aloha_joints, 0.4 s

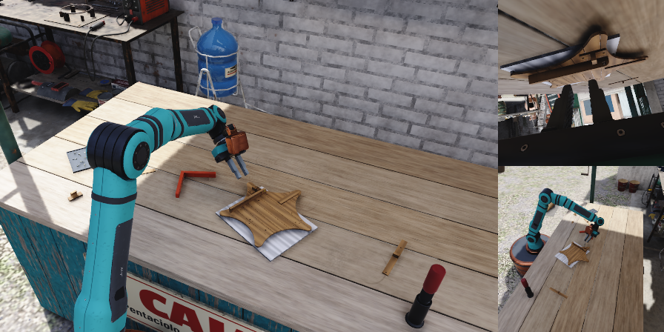R joints -5 21 95 -43 96 130, 747 -98 843, -36 -71 -61, 89 -45 0, 22. Base. Camera -267 -566 1732, 73 32 -61, 41 -91 2
[-0.080, 0.359, 1.661, -0.755, 1.674, 2.266, 0.20, 0.000, 0.000, 0.000]

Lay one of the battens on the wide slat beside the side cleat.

[-0.189, 0.331, 1.646, -0.562, 1.761, 2.416, 0.20, 0.000, 0.000, 0.000]
